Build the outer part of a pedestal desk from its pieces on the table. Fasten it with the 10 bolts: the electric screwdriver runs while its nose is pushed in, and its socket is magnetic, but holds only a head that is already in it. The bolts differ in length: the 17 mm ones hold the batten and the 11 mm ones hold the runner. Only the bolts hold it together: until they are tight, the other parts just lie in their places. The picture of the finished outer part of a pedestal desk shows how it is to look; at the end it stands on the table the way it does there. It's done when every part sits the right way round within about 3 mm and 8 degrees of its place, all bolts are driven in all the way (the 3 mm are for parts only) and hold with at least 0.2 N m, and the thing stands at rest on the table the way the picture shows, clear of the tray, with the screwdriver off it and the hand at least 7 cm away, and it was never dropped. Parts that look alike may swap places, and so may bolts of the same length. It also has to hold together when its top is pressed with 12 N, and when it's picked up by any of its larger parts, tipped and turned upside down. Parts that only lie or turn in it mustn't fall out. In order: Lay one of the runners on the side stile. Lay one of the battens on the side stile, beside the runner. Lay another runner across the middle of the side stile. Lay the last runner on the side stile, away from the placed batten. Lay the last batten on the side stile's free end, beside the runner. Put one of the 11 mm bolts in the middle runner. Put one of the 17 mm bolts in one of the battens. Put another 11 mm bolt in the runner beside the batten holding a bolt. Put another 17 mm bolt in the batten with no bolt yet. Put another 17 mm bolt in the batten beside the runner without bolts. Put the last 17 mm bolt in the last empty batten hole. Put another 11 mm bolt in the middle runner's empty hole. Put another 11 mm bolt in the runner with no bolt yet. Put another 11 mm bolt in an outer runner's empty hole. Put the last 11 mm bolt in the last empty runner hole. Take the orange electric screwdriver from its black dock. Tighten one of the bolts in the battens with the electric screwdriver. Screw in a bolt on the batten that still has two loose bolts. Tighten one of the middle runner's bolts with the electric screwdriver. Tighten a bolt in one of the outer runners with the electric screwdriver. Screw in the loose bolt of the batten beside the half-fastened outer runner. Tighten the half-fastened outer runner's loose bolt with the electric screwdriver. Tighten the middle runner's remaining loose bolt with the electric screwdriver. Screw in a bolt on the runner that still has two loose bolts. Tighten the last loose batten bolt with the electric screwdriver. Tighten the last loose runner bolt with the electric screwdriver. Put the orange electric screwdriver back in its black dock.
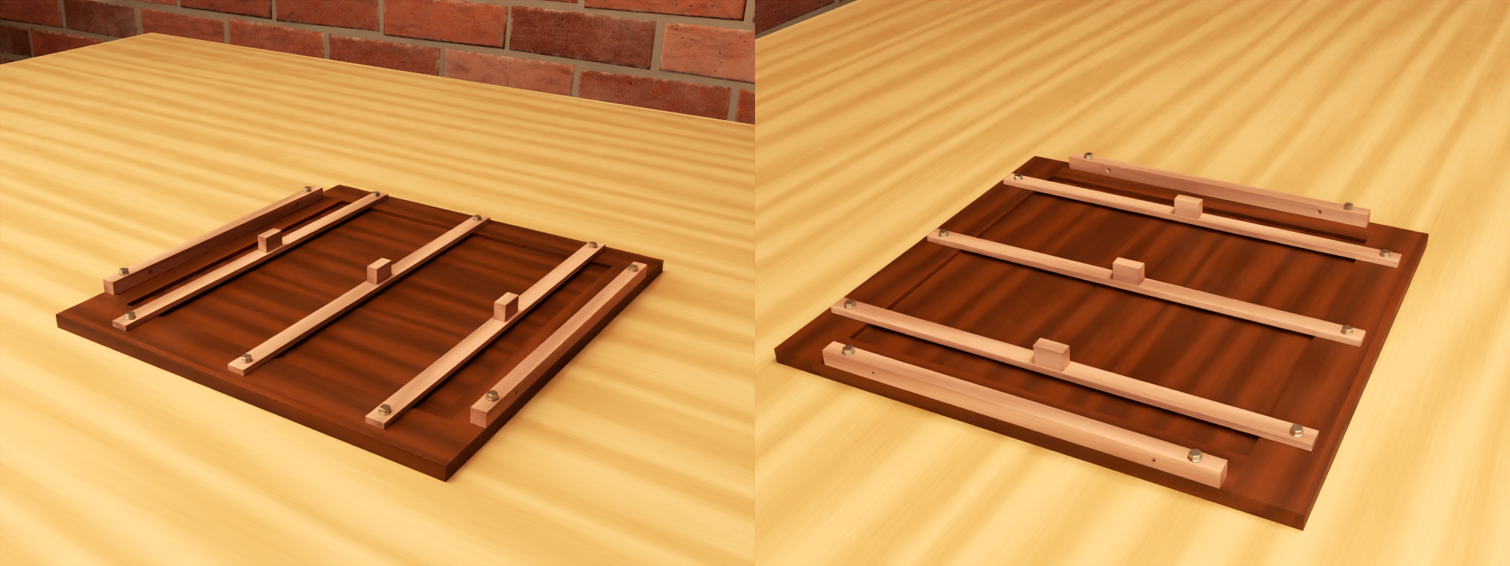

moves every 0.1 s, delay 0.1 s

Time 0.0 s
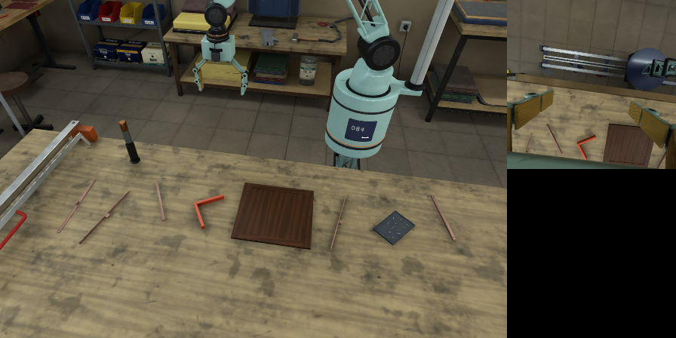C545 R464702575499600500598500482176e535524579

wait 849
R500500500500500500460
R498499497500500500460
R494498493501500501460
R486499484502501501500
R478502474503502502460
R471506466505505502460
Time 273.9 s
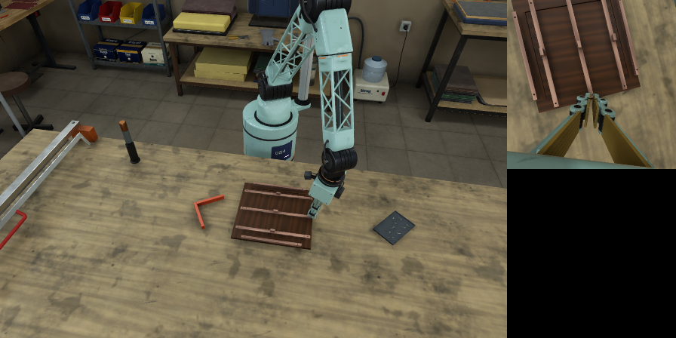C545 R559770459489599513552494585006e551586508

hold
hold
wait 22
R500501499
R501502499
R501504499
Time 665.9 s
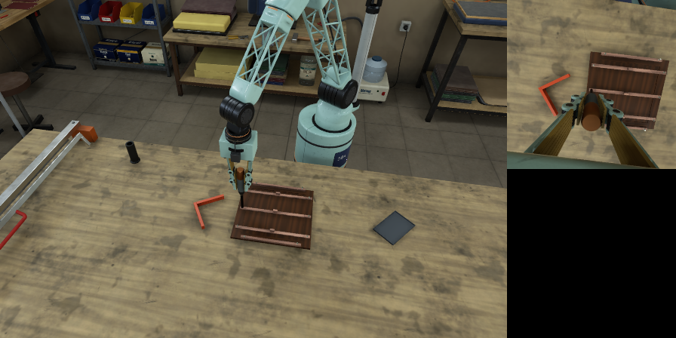C545 R487743473501600499598499480030e541573533

hold
hold
hold
hold
hold
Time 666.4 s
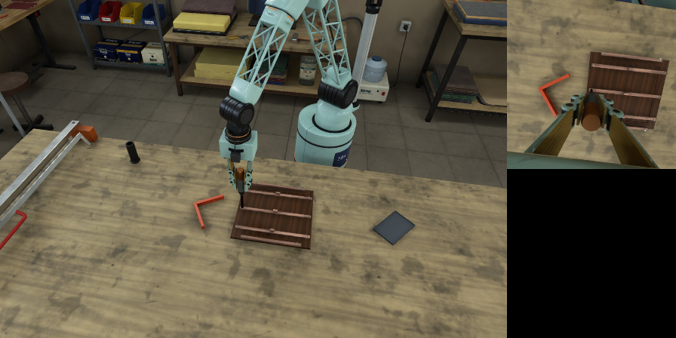C545 R487743473501600499598499480030e541573533

hold
hold
hold
R500504500
hold
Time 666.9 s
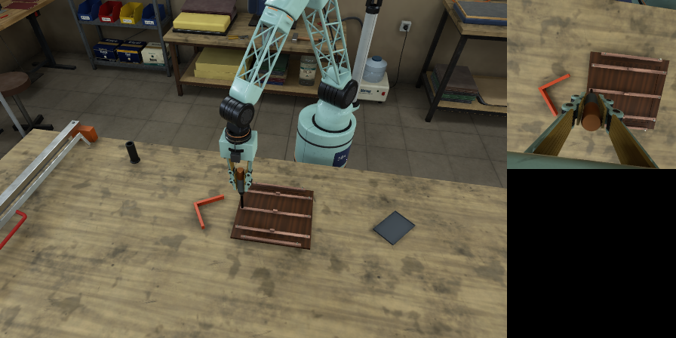C545 R487743473501600499598499480030e541573533

hold
hold
hold
hold
R500504500
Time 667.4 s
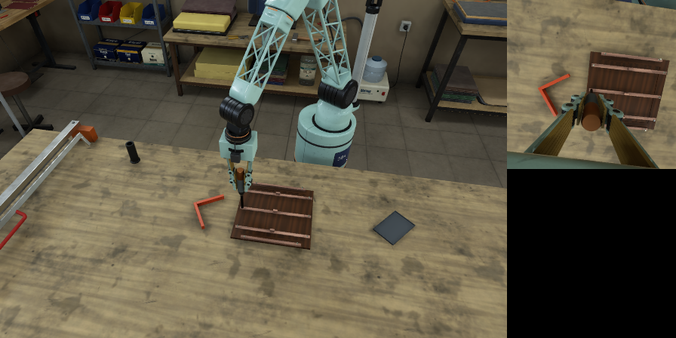C545 R487743473501600499598499480030e541573533

hold
hold
hold
hold
hold
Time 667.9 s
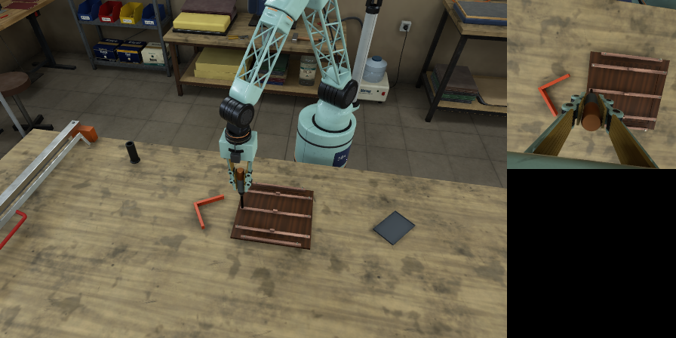C545 R487743473501600499598499480030e541573533

R500504500
hold
hold
hold
hold
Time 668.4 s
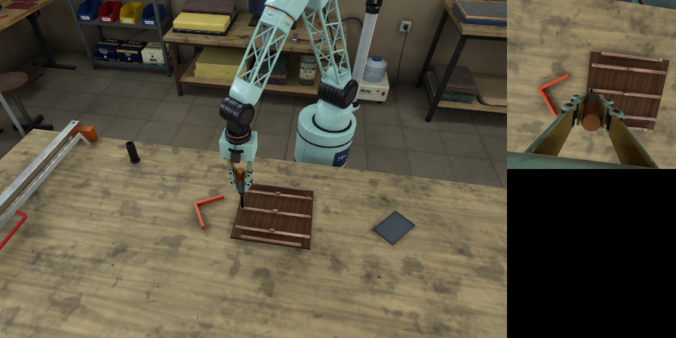C545 R487743473501600499598499481030e541573532

hold
hold
hold
hold
R500503500
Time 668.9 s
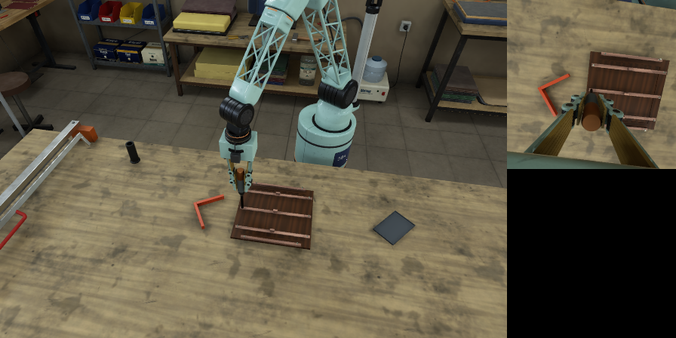C545 R487743473501600499598499480030e541573533

R500500500
R500496500
R504496499500500503500
R509498498501500506500
R513498497502500508500
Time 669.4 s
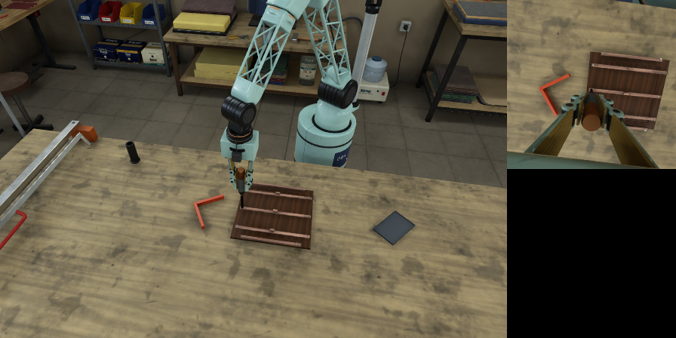C545 R489742472496600500598504480030e544571533

R514499497502500509500
R515499497502500508500
R514500498502500507500
R514500498503500506500
R514500498502500507500
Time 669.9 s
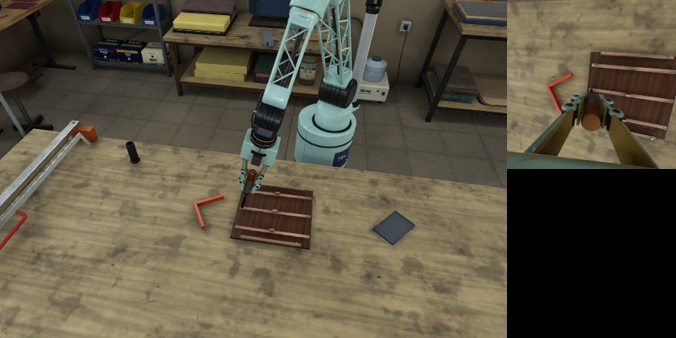C545 R496743471476597504595524481030e556569530

R514502498502500507500
R513503498502500507500
R512504498502501505500
R509503499502501504500
R506499500501500502500
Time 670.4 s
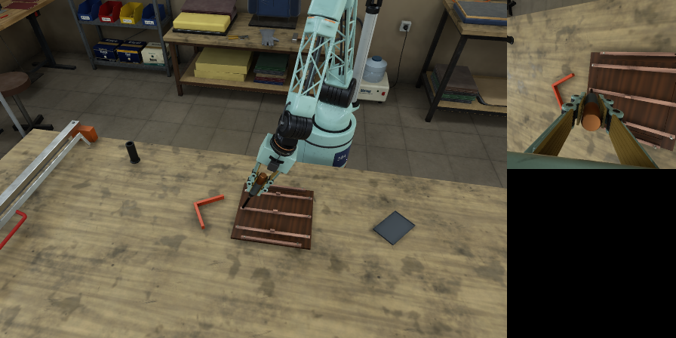C545 R502744470462592506591538482030e563569525

R504495499
R502494500
hold
hold
hold
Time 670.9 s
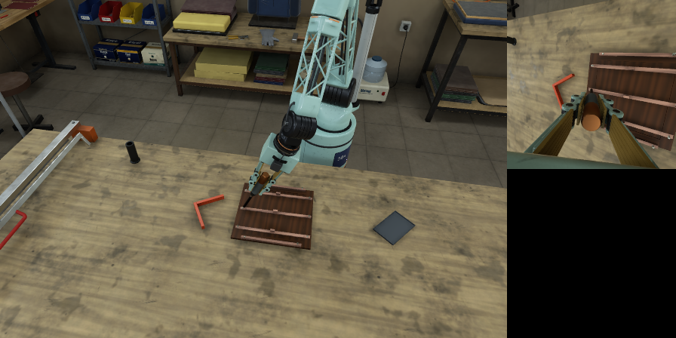C545 R503743470462592507590539482030e565569525

R500499500500500501500
hold
hold
hold
hold
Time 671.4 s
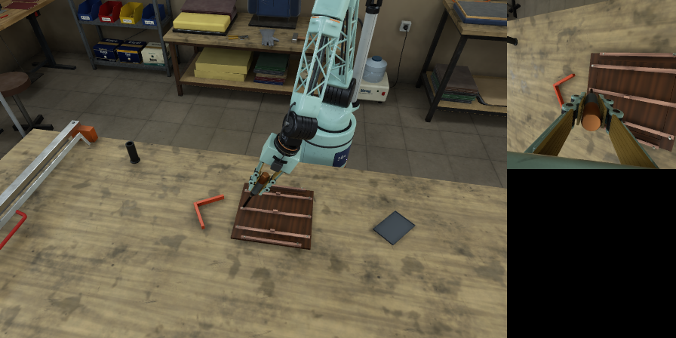C545 R503743470461592507590540482030e565569525

hold
hold
hold
hold
hold
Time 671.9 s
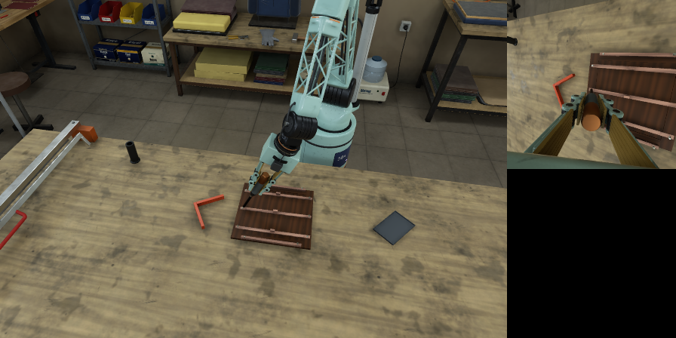C545 R503743470461592507590540482030e565569525

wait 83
R500497500
R500493500
R497487501498500498500
R492480501496500494500
R487477501493501490500
R484481498492500488500
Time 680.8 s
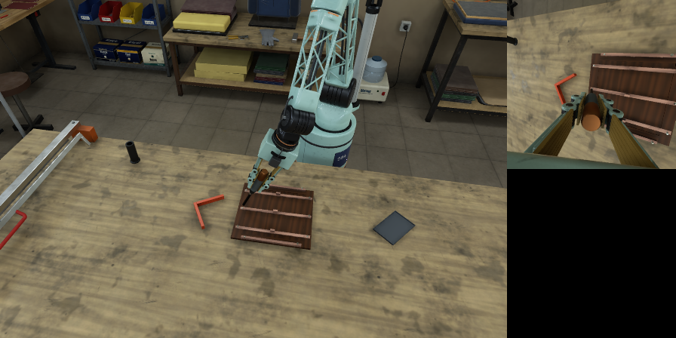C545 R501737470466594503592534481030e564565534

R480486494491500489500
R479490491491500490500
R479493491491499490500
R479495491491498490500
R479499492490498489500
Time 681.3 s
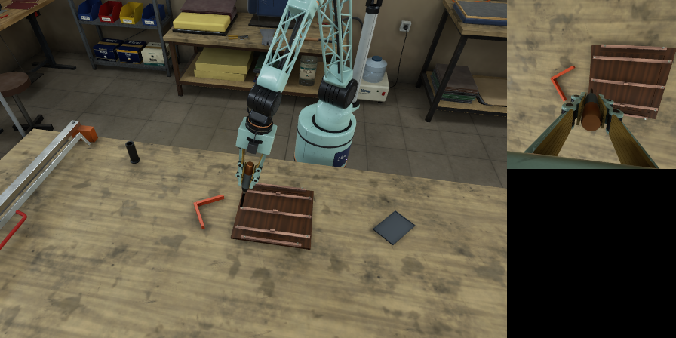C545 R491731466486598489597511478030e553565541

R479502492490498489500
R478507491490498489500
R481513492490498489500
R484516493491498491500
R492513496494499495500
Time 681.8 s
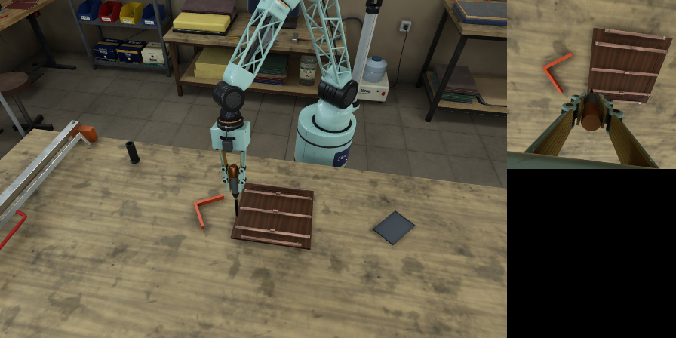C545 R480735462507596472598487482030e535572541

R498508498
R501504499
hold
R500499500500500500500
hold
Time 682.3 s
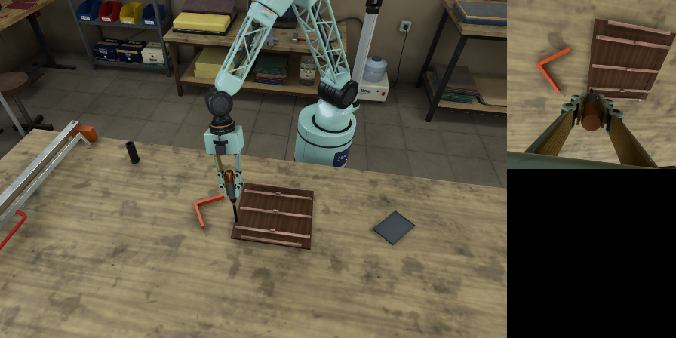C545 R479738461510595469597485483030e533573540

hold
hold
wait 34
R501501500
R501503500
R502505500
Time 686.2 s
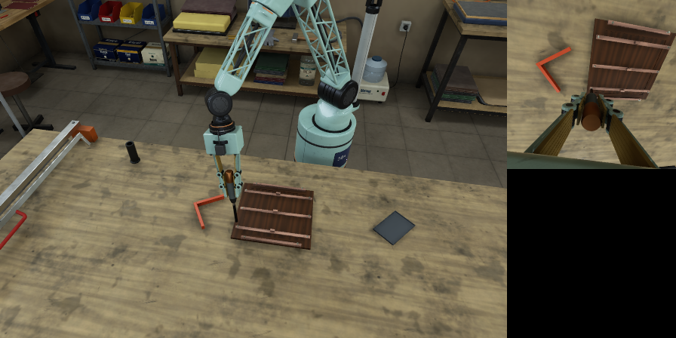C545 R479738461510595469597484483030e533573539

R502506500
R501506499
R501505498
R501503498
R500502499
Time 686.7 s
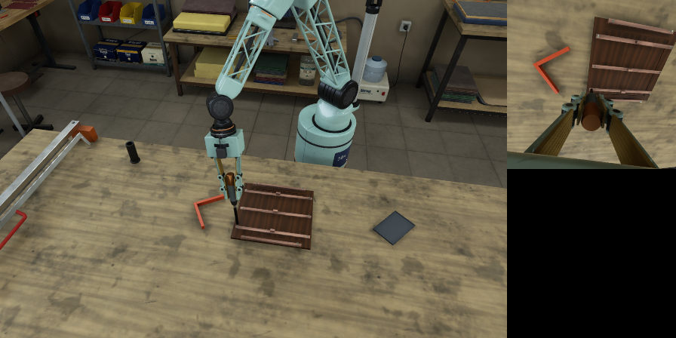C545 R479742460510595469597484483030e531575538

hold
hold
hold
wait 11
R501500500
R501503499
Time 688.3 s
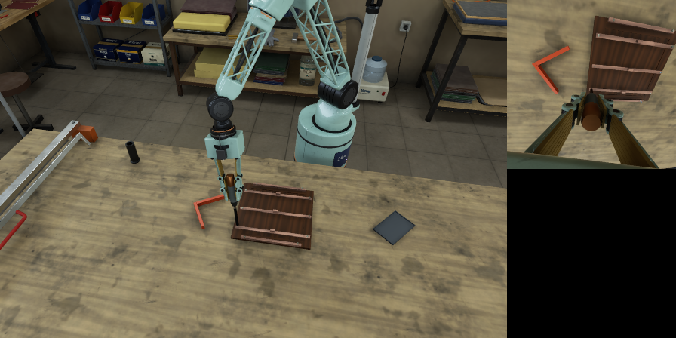C545 R479742460510594469597484483030e531575538

R501506498
hold
R500501500
R500499500
R500499500
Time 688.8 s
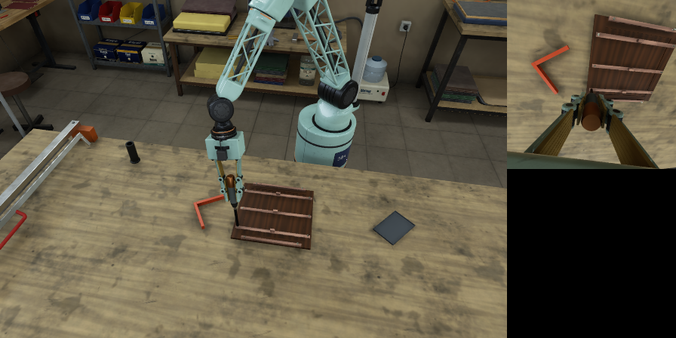C545 R479743460510594469597484483030e531575537

hold
hold
hold
hold
hold
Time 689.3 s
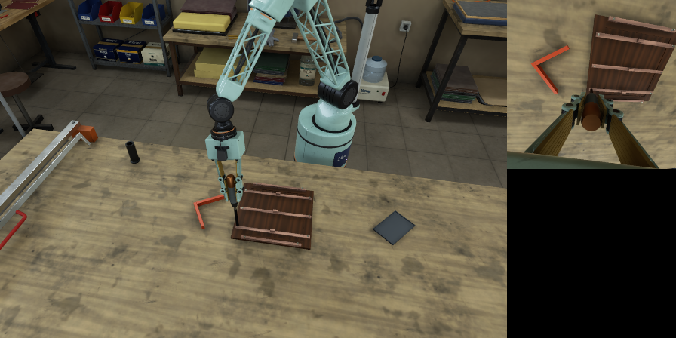C545 R480743460510595469597484483030e531575537

hold
hold
hold
hold
hold
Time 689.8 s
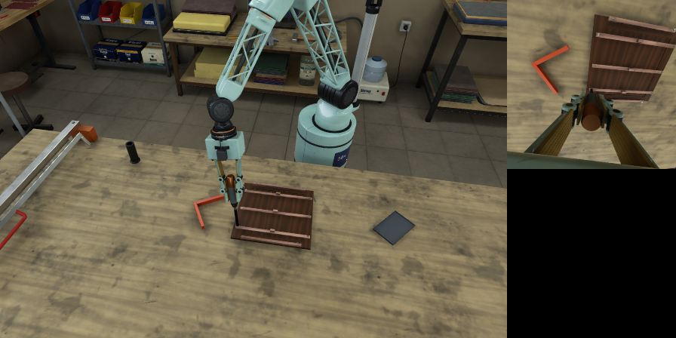C545 R480743460510594469597484483030e531575537

hold
hold
hold
hold
hold
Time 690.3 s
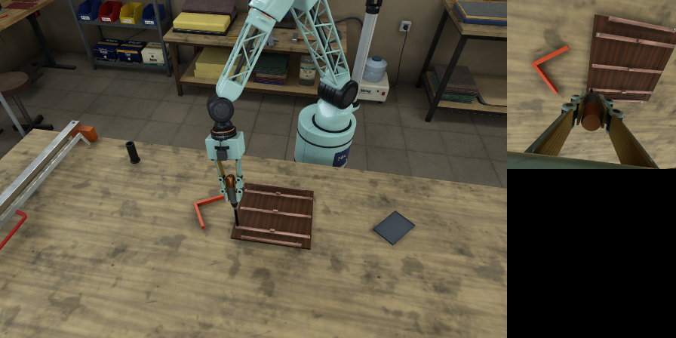C545 R480743460510594469597484483030e531575537

hold
hold
hold
hold
hold
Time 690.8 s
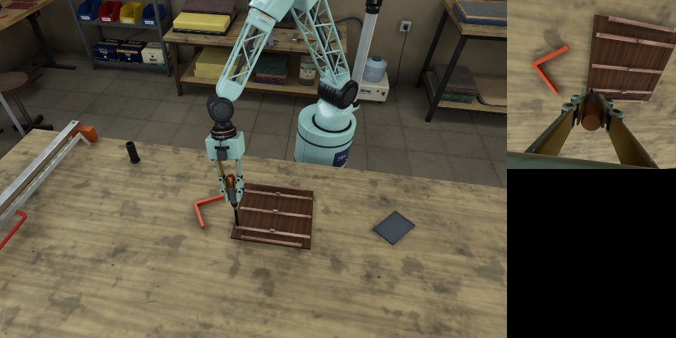C545 R480743460510594469597484483030e531575537

hold
hold
hold
hold
hold
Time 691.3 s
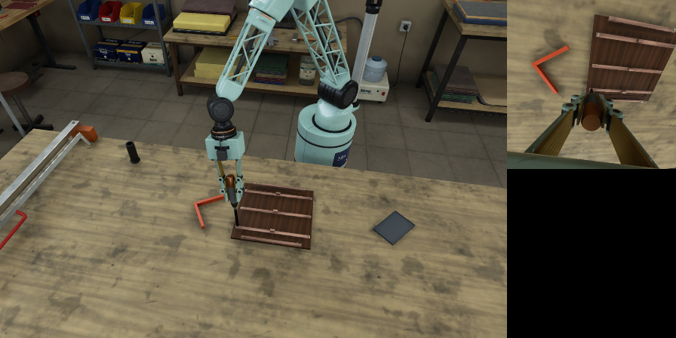C545 R480743460510594469597484483030e531575537

hold
hold
hold
hold
hold
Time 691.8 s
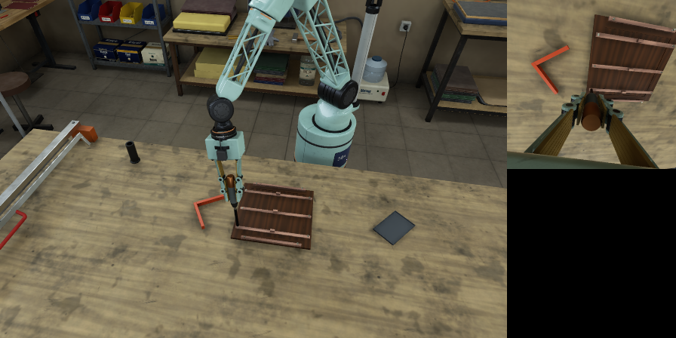C545 R480743460510594469597484483030e531575537

hold
hold
R501498498502500500500
R503497494505500501500
R504496490508500503500
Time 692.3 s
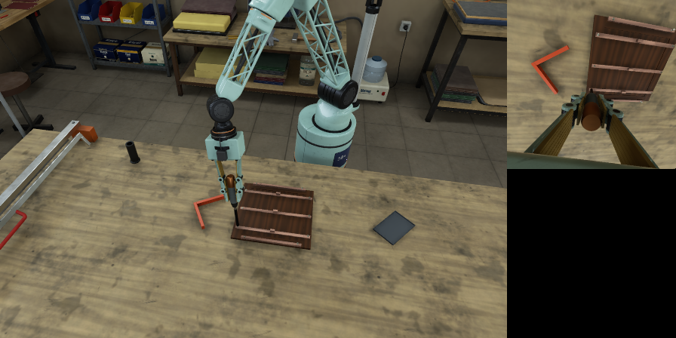C545 R480743459510595470597485482030e531575537

R504496488509500503500
R504496488508500503500
R504497488508499503500
R504497489508499503500
R504498489508500503500
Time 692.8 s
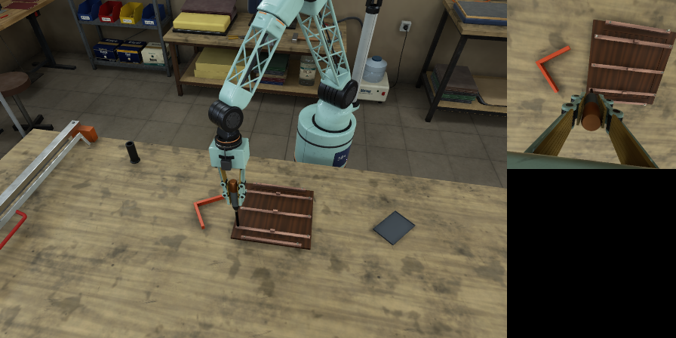C545 R482741453504599488598494481030e537577527

R504499489507500502500
R504499489507500502500
R502499491506500502500
R501500495503500501500
hold
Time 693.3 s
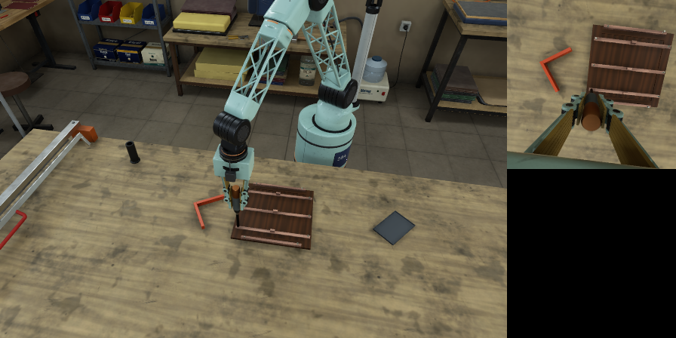C545 R484741448500600500598500481030e539580519

R500500501
hold
R500500500
hold
hold
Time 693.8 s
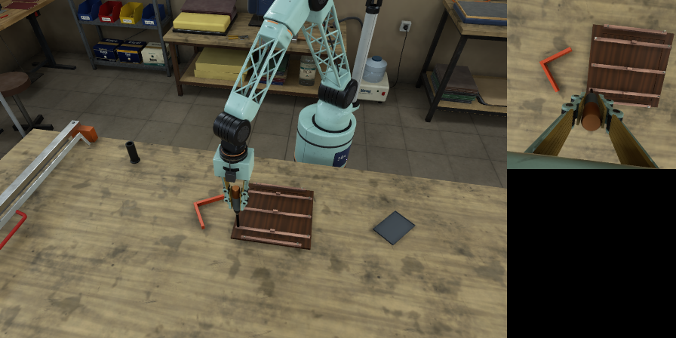C545 R484741448500600499598500480030e539580519

hold
hold
hold
R499501500
R499503500
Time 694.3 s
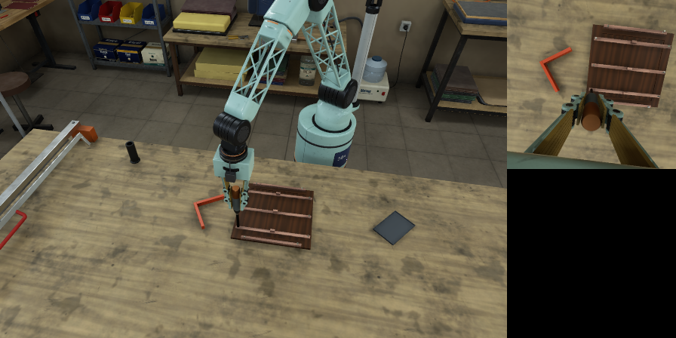C545 R483741448500600499598500481030e539580519

R499505500
hold
hold
hold
hold
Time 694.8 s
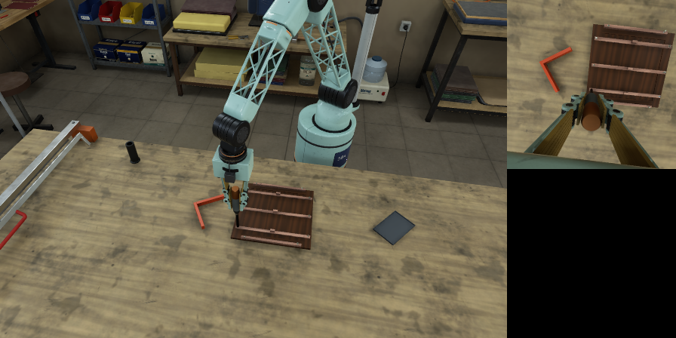C545 R483742448500600499598500481030e538581519

hold
hold
hold
hold
hold
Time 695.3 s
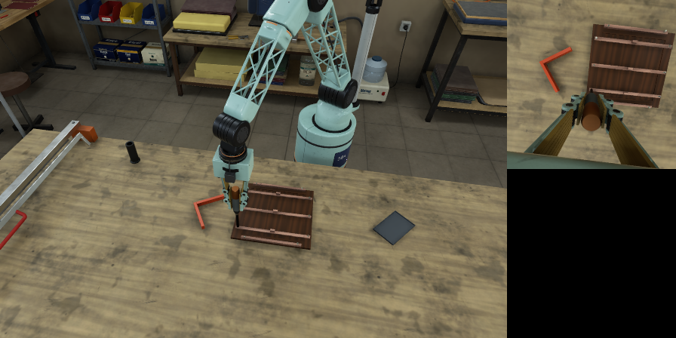C545 R483742448500600499598500481030e538581519

hold
R500501500
R500499500
R500498500
hold
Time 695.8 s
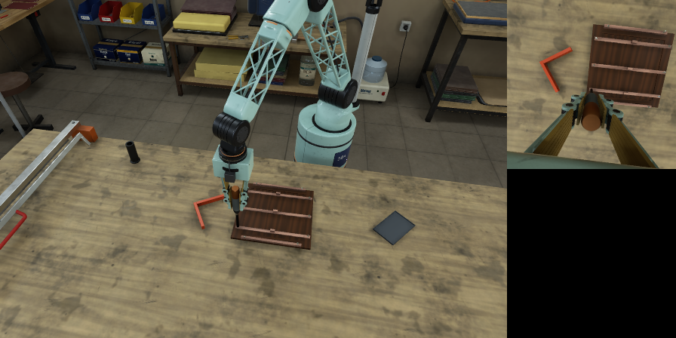C545 R483741448500600499598500480030e538580519

hold
hold
hold
hold
hold
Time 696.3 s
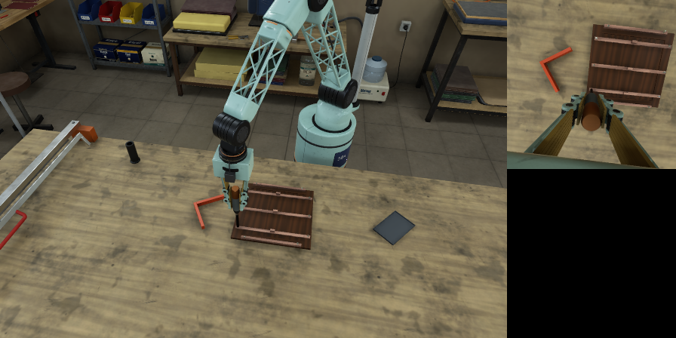C545 R483741448500600499598500481030e539580519

hold
hold
hold
hold
hold
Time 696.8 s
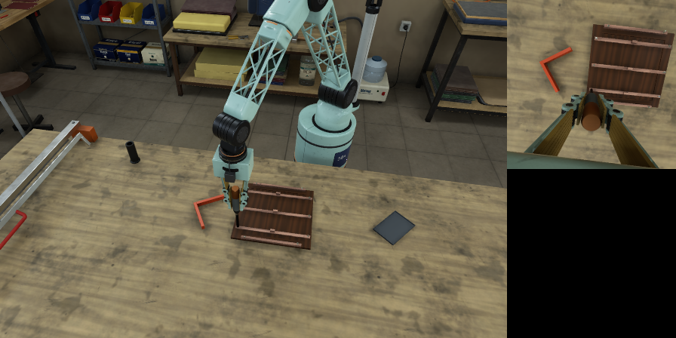C545 R483741448500600499598500481030e539580519

hold
hold
hold
hold
hold
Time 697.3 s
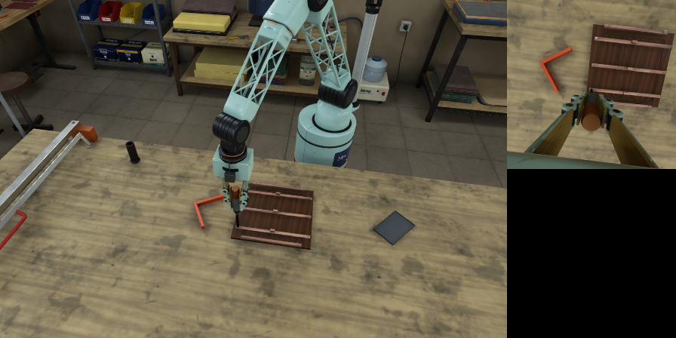C545 R483741448500600499598500480030e538580519

hold
hold
hold
hold
hold
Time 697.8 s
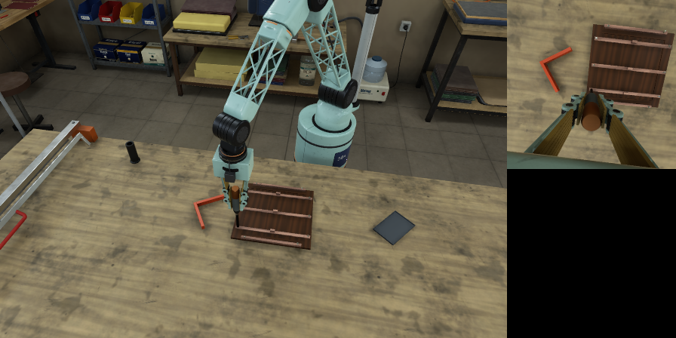C545 R483741448500600499598500480030e539580519

hold
hold
hold
hold
hold
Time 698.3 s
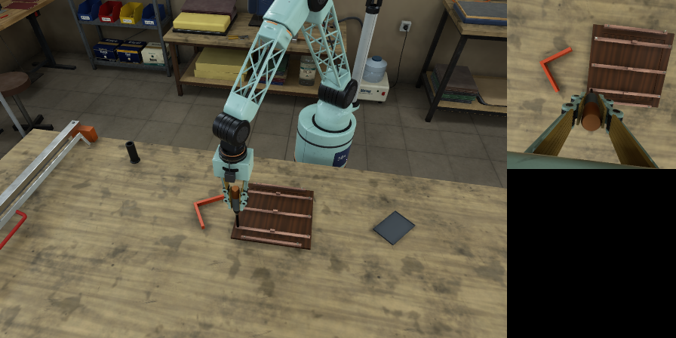C545 R483741448500600499598500481030e538580519

hold
hold
hold
hold
hold
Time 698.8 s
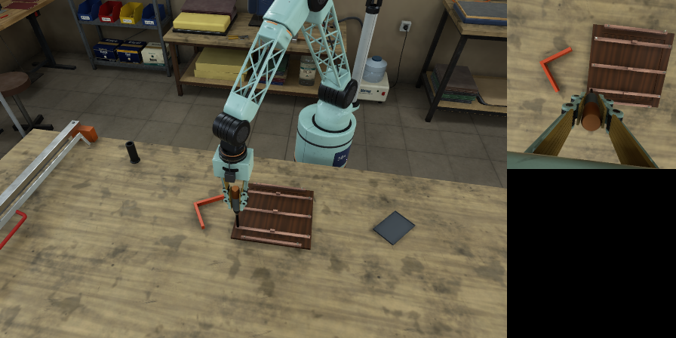C545 R483741448500600499598500480030e539580519

hold
hold
hold
hold
hold
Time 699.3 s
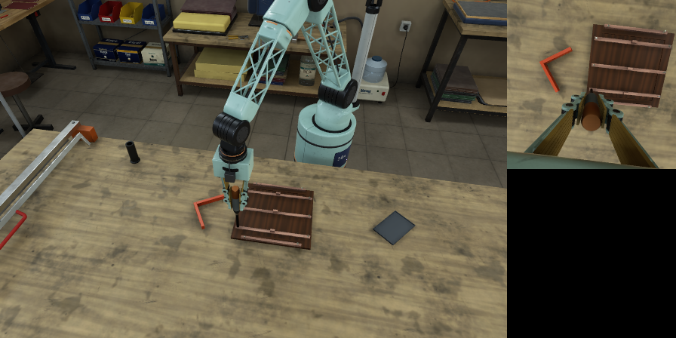C545 R483741448500600499598500480030e538580519

hold
hold
hold
hold
R500501500
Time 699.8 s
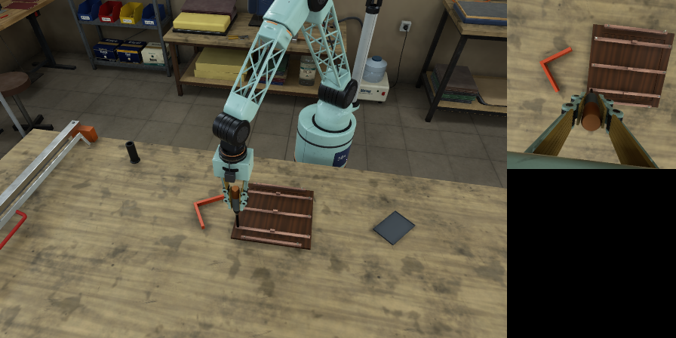C545 R483741448500600499598500480030e538580519

R500504500
R500507500
hold
R500505500
hold
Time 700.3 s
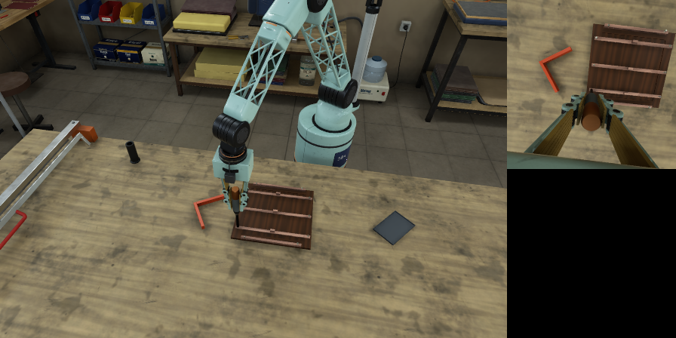C545 R483742448500600499598500481030e538581519

hold
hold
hold
hold
R500505500
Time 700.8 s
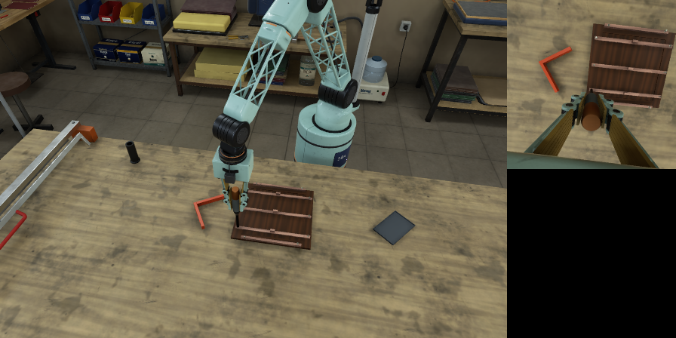C545 R483743448500600499598500481030e538581519

hold
R500504500
hold
hold
R500504500
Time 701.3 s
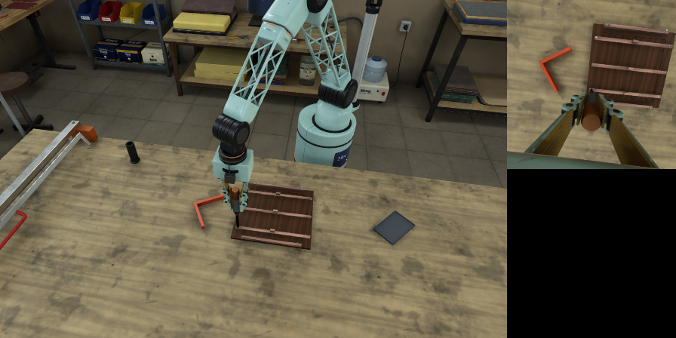C545 R483743448500600499598499481030e538581518

hold
R500505500
hold
hold
hold
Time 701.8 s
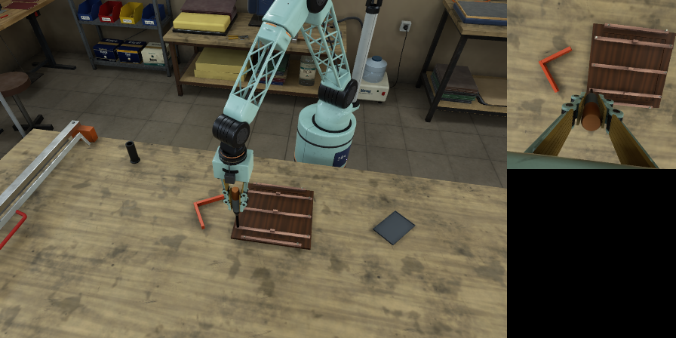C545 R483743448500600499598499481030e538581518

hold
hold
R500505500
hold
hold
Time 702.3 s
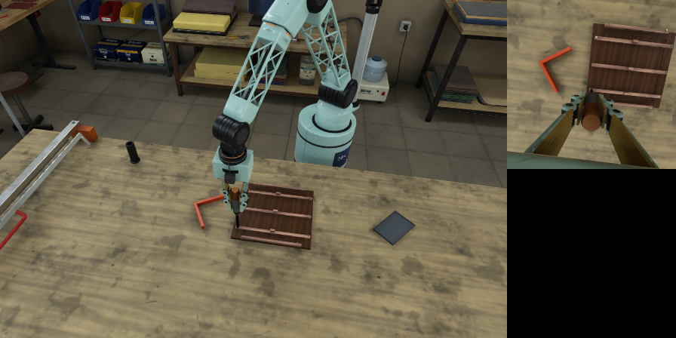C545 R483743448500600499598499481030e538581518

hold
hold
hold
hold
hold
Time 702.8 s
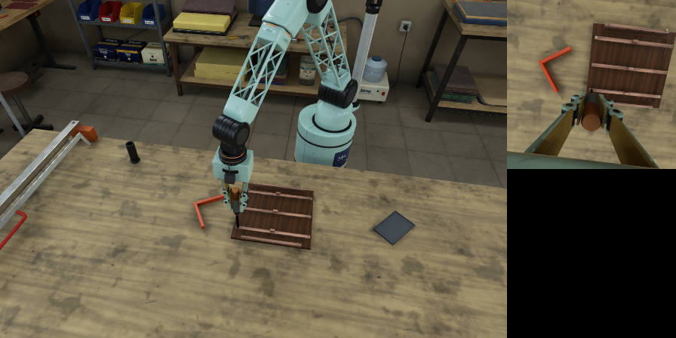C545 R483743448500600499598499481030e538581518

hold
hold
hold
R500504500
R500505500
